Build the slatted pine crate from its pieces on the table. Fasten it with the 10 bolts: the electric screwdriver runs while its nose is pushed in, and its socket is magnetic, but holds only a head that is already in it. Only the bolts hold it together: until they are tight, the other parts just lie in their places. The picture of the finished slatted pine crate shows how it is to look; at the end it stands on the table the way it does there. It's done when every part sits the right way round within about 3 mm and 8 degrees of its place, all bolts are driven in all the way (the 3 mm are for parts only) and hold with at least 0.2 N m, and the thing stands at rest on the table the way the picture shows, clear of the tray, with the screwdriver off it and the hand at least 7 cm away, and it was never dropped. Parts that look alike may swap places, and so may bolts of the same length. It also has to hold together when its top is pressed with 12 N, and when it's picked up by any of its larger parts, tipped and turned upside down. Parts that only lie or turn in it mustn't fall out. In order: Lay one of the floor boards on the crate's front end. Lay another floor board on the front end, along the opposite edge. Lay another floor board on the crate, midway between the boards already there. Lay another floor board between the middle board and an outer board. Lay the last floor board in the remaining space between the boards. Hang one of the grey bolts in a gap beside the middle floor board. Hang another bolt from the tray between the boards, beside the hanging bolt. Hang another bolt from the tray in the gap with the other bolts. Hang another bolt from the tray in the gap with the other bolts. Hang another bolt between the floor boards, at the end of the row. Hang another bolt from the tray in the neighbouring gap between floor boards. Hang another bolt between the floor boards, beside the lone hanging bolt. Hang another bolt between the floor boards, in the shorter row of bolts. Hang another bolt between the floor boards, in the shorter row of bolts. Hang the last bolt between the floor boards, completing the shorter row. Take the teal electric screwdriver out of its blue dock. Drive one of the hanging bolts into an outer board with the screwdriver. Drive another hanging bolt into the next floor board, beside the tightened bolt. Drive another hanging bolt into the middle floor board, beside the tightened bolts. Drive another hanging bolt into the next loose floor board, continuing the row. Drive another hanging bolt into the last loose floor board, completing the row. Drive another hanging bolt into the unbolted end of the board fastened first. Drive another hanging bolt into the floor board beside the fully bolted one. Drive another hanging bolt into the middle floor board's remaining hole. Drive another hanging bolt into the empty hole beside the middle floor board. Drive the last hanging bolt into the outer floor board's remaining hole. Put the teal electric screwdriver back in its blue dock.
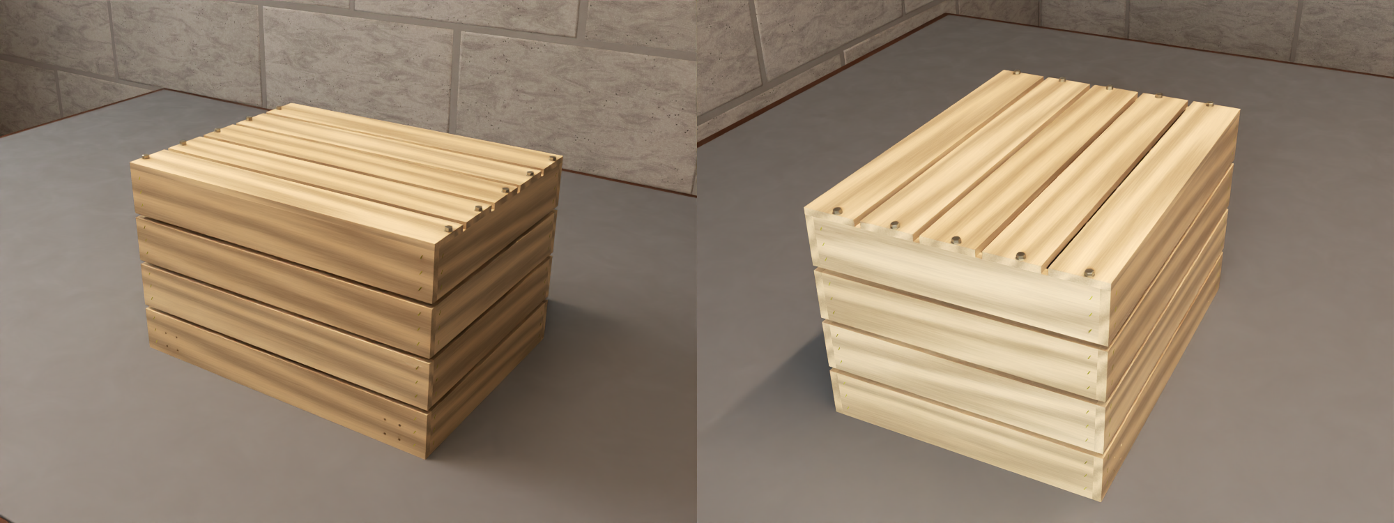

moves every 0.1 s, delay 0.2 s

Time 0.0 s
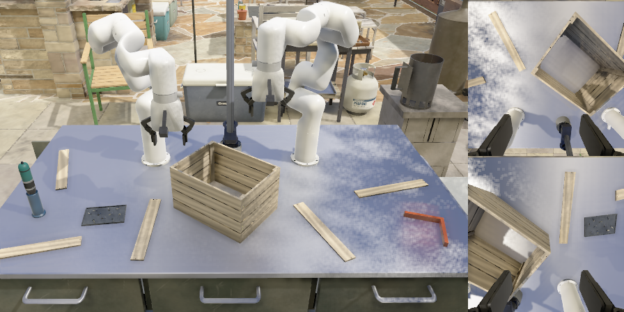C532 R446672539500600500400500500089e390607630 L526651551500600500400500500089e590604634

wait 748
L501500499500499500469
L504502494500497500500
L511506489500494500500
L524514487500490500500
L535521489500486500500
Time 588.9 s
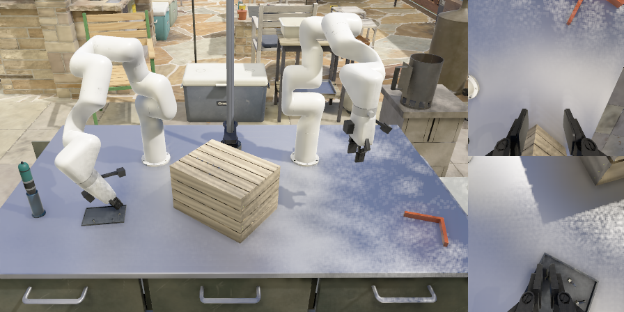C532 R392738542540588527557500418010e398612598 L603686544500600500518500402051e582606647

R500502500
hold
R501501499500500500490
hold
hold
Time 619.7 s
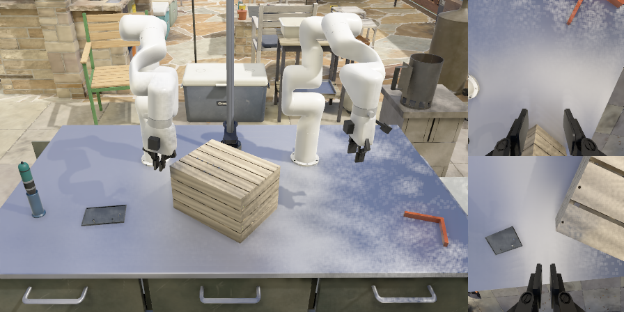C532 R435689532490599500595510469011e420604634 L603686544500600500518500402051e582606647

R466516496493533494500
R467516494493533494500
R468518495494532493500
R469520496495531492500
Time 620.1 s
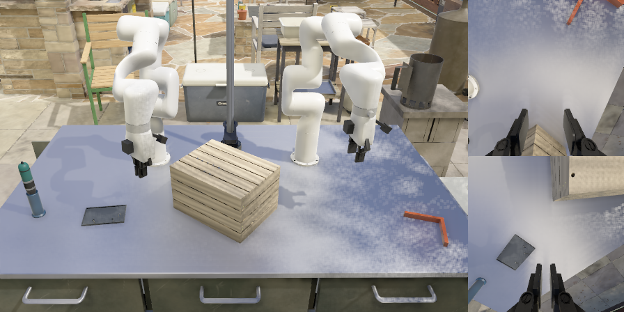C532 R420695530496600493569497428011e421604637 L603686544500600500518500402051e582606647

R469520497496531492500
R467519497496533491500
R468520498496532491500
R467521498496532490500
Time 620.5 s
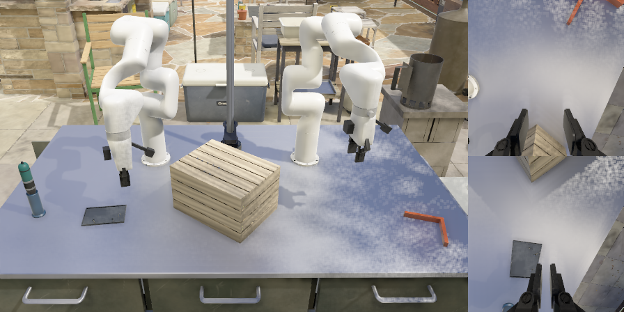C532 R405703528502599486526486405011e420604634 L603686544500600500518500402051e582606647

R468522497497532490500
R468523497498532489500
R471524497498531489500
R471525496499531488500
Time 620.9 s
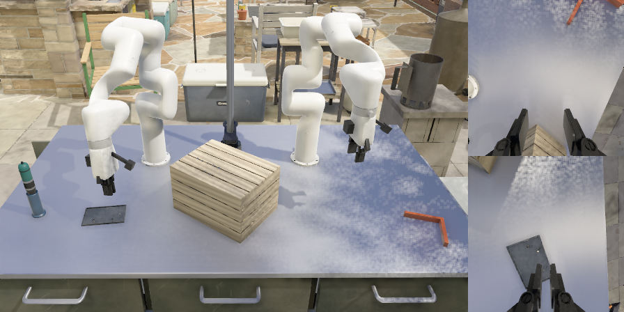C532 R391712527508597478475481405011e416603627 L603686544500600500518500402051e582606647

R476528495499531487500
R478530496500530487500
R486529496500526489500
R492525496500521491500
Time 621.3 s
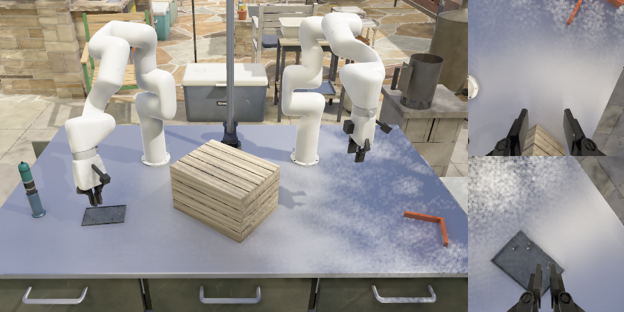C532 R379723526514595472432489428011e408604616 L603686544500600500518500402051e582606647

R499519498500512495500
R500511500
R501505500
R500503500500500500500
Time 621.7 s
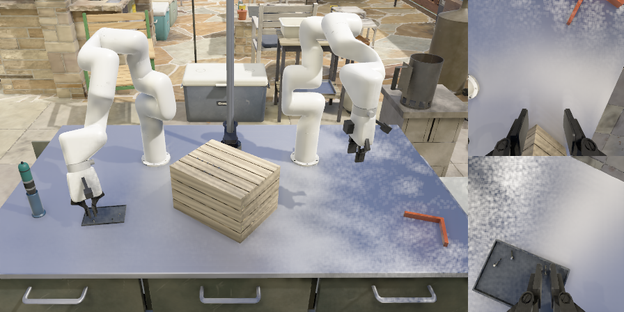C532 R374734524518593467412500453011e402608607 L603686544500600500517500402051e582606647

R501500500
hold
hold
hold
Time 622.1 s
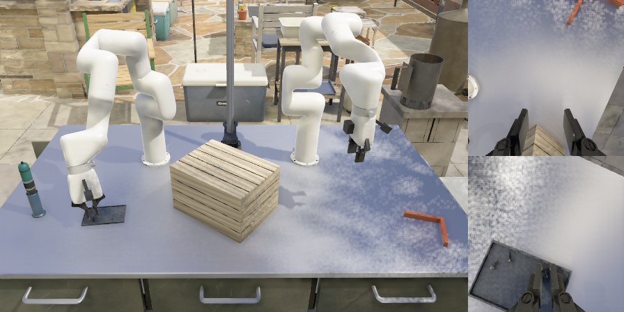C532 R375736524518593467412500453011e401608606 L603686544500600500518500402051e582606647

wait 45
R500501500
R499503500
R499506500
R500507500
R501506500
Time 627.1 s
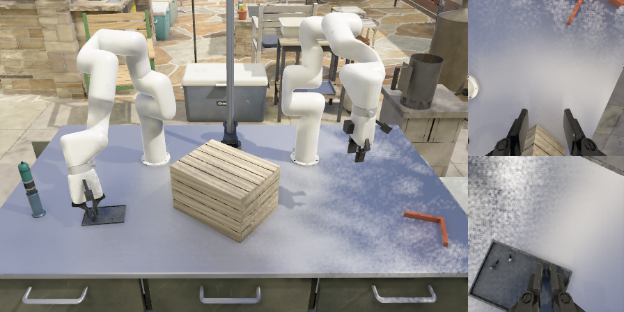C532 R375736525518593467412500453011e401608605 L603686544500600500518500402051e582606647

R501504499
R500502499
hold
R500501500
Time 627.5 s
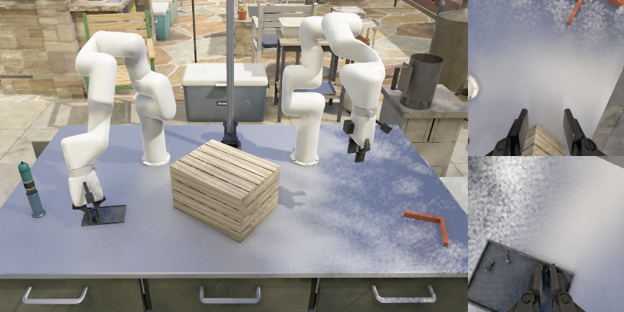C532 R375739524518593467412500453011e400609603 L603686544500600500518500402051e582606647

R500501500
hold
hold
R500500500500500500494
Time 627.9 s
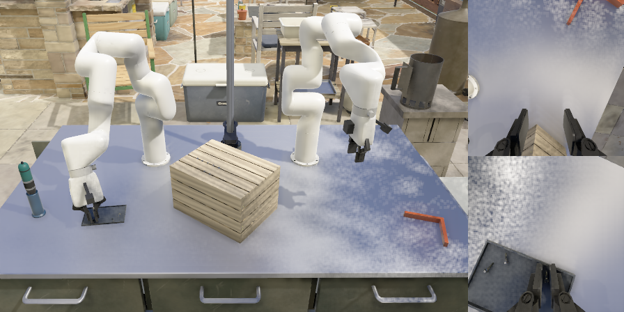C532 R375739524518593467412500453011e399609603 L603686544500600500518500402051e582606647

R500500500500500500494
R500500500500500500494
R500500500500500500492
hold
hold
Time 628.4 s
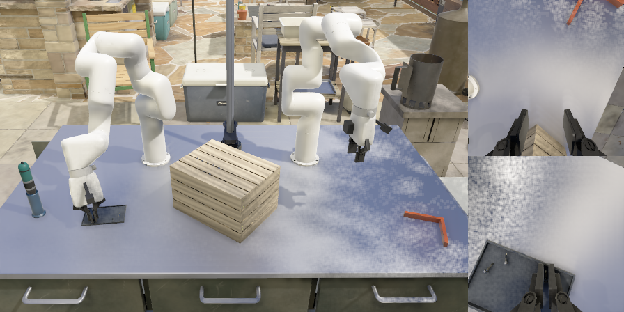C532 R375739524518593467412500453006e399609603 L603686544500600500518500402051e582606647

hold
hold
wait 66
R500494500
R501487500500499501500
